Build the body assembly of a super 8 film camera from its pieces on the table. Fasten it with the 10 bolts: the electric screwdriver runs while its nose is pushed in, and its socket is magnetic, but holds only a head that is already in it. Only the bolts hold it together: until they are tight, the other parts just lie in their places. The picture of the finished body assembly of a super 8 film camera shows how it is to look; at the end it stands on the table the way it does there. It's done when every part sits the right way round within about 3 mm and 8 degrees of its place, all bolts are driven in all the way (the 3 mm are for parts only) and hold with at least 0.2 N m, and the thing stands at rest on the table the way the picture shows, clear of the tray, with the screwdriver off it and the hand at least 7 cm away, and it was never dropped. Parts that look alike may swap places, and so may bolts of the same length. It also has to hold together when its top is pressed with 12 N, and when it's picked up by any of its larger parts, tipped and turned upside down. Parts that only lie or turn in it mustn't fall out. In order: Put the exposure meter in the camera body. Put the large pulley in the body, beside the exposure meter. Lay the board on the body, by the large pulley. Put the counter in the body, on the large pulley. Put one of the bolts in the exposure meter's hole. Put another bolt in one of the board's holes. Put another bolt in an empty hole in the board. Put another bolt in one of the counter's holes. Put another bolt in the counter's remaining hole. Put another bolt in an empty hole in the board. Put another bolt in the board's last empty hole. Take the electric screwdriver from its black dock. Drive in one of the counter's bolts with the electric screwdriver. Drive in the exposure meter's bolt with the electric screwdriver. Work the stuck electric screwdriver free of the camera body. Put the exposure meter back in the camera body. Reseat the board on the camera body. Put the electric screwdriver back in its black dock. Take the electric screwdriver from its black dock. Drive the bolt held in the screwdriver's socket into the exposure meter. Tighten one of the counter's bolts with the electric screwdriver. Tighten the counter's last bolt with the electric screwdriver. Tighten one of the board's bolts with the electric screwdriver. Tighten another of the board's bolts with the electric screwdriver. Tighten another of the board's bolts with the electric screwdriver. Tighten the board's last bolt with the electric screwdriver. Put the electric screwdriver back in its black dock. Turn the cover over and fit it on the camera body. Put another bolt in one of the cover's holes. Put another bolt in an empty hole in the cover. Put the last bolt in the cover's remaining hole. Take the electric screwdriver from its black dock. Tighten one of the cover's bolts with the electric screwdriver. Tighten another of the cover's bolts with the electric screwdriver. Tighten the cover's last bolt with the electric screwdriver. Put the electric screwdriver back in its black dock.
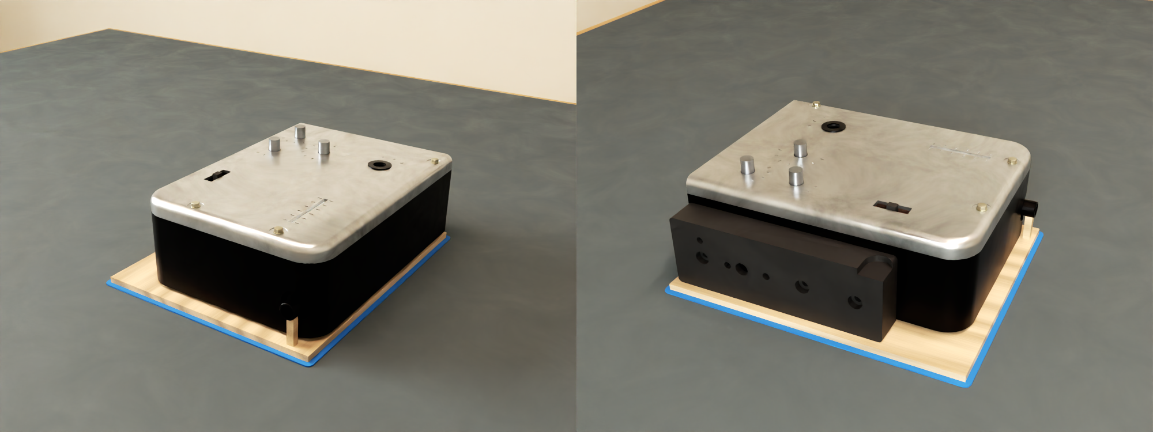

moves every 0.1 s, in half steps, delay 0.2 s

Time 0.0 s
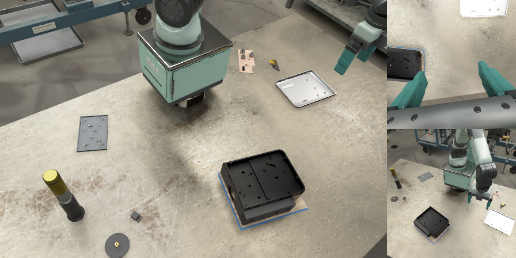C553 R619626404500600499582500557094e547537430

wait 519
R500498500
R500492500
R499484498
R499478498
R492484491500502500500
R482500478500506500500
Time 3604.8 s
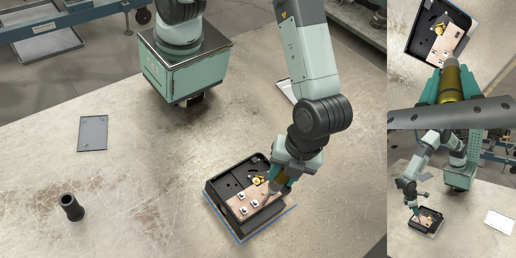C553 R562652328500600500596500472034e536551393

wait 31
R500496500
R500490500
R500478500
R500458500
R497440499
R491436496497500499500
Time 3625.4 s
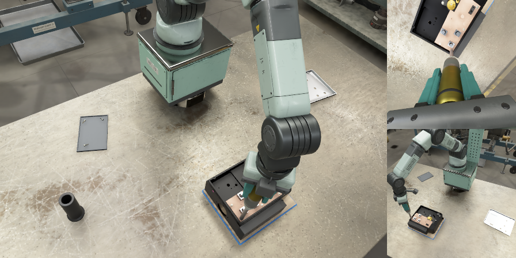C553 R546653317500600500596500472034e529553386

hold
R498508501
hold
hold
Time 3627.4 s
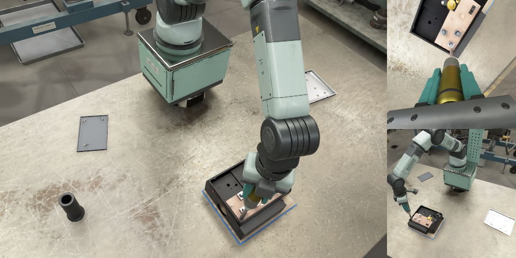C553 R546653317500600500596500472034e529554386

hold
hold
hold
hold
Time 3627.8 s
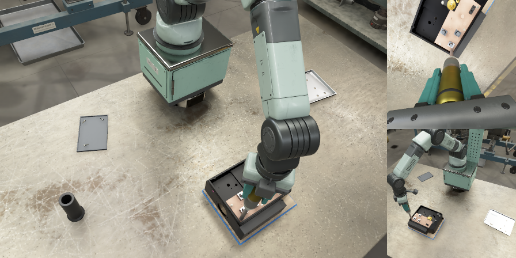C553 R546653317500600500596500472034e529554386

hold
hold
R498508501
hold
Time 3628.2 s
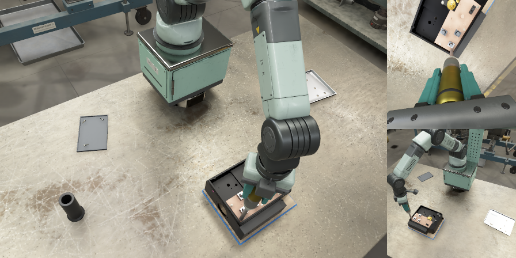C553 R546653317500600500596500472034e529554386

hold
hold
hold
hold
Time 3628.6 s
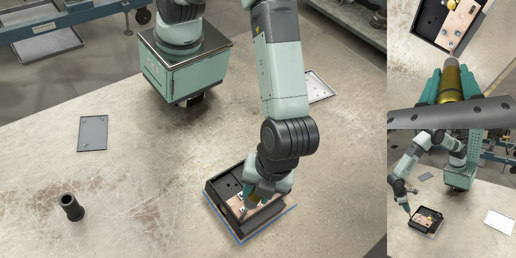C553 R546654317500600500596500472034e529554386

R501508502
hold
hold
hold
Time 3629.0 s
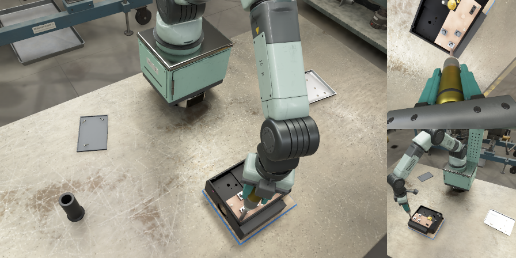C553 R546654317500600500596500473034e529554386

hold
hold
hold
hold
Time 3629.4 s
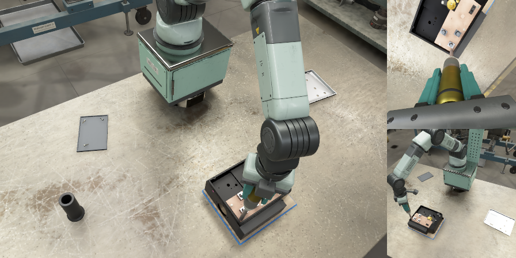C553 R546654317500600500596500472034e529554386

R500508500
hold
hold
hold
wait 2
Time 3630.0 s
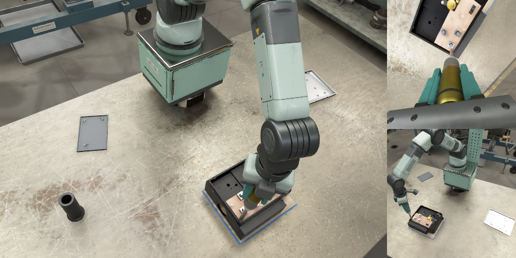C553 R546654317500600500596500472034e529554386

hold
hold
hold
hold
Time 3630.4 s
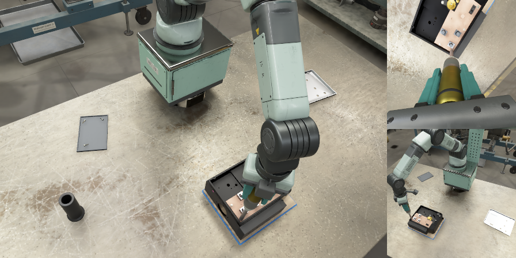C553 R546654317500600500596500472034e529554386

hold
hold
hold
hold
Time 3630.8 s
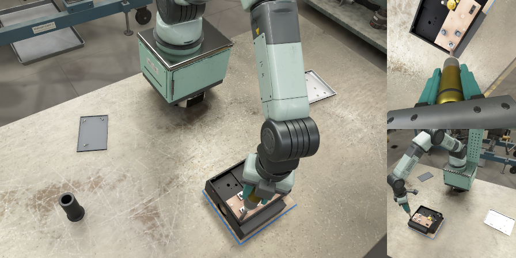C553 R546654317500600500596500472034e529554386

hold
hold
hold
hold
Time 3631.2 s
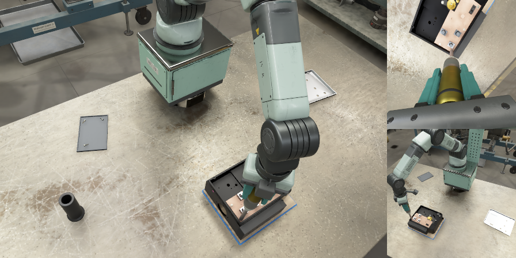C553 R546654317500600500596500472034e529554386

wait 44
R499502503
R499498503
R500496500
R500496500
R500496500
